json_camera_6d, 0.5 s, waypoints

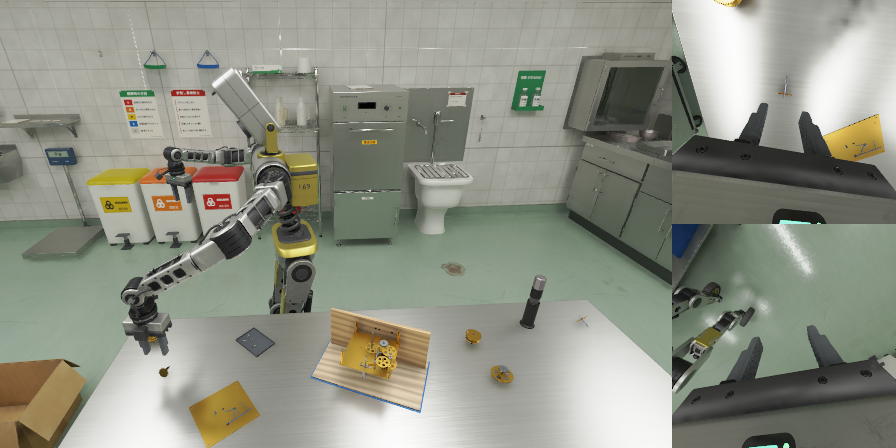R -697 -113 1618, 1 90 44, -91 -17 38, 63. L -523 366 1032, 1 90 44, 100 2 -7, 44. Base. Camera 1650, 0 -90 -44
{"right": {"position": [-0.697, -0.113, 1.618], "rotation": [-0.419, 0.409, -0.811, -0.908, -0.175, 0.381], "gripper": 0.063}, "left": {"position": [-0.523, 0.366, 1.032], "rotation": [0.068, -0.442, 0.894, 0.998, 0.017, -0.068], "gripper": 0.044}, "base": [0.000, 0.000, 0.000]}

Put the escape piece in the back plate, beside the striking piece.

{"right": {"position": [-0.697, -0.113, 1.618], "rotation": [-0.419, 0.409, -0.811, -0.908, -0.174, 0.381], "gripper": 0.063}, "left": {"position": [-0.520, 0.443, 1.070], "rotation": [-0.005, -0.447, 0.894, 1.000, -0.009, 0.001], "gripper": 0.044}, "base": [0.000, 0.000, 0.000]}
